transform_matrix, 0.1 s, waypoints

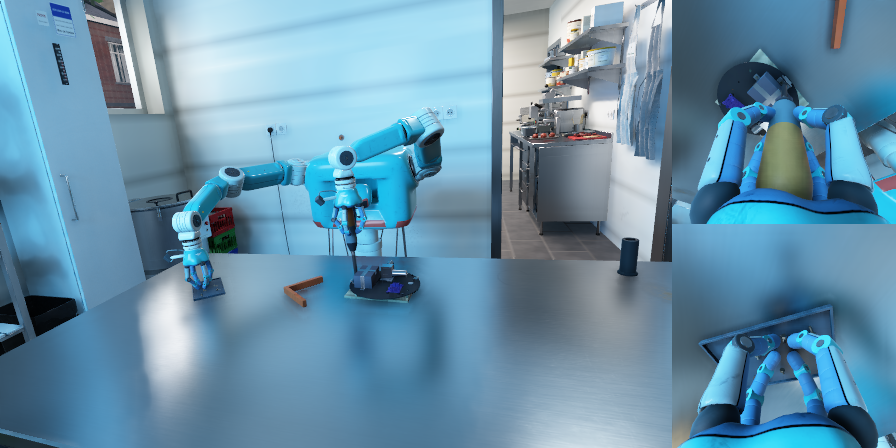R 614 -403 16, 0 6 -100, -93 38 2, 16, tips 0 -15 123, 15 0 123, 0 14 123, -15 0 123. L 532 101 177, 1 4 -100, 0 -100 -4, 27, tips 0 22 122, 20 0 122, 0 -18 122, -19 0 122. Base. Camera 1597 447 483, -91 -33 -24, -32 94 -9
right matrix: -0.376 -0.926 0.001 0.614 -0.925 0.376 0.056 -0.403 -0.052 0.020 -0.998 0.016; gripper: 0.016; thumb: 0.000 -0.015 0.123; index: 0.015 0.000 0.123; middle: 0.000 0.014 0.123; ring: -0.015 0.000 0.123
left matrix: 1.000 -0.002 0.009 0.532 -0.002 -0.999 0.036 0.101 0.009 -0.036 -0.999 0.177; gripper: 0.027; thumb: 0.000 0.022 0.122; index: 0.020 0.000 0.122; middle: 0.000 -0.018 0.122; ring: -0.019 0.000 0.122
base: 0.000 0.000 0.000

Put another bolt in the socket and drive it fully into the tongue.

right matrix: -0.376 -0.927 -0.001 0.613 -0.925 0.375 0.056 -0.403 -0.052 0.022 -0.998 0.014; index: 0.019 0.000 0.125; middle: 0.000 0.015 0.123; ring: -0.014 0.000 0.123
left matrix: 1.000 -0.002 0.010 0.532 -0.002 -0.999 0.036 0.101 0.009 -0.036 -0.999 0.178; gripper: 0.013; thumb: 0.002 -0.010 0.099; index: -0.022 0.004 0.083; middle: 0.009 0.017 0.095; ring: 0.014 0.005 0.100
base: -0.001 0.000 0.000
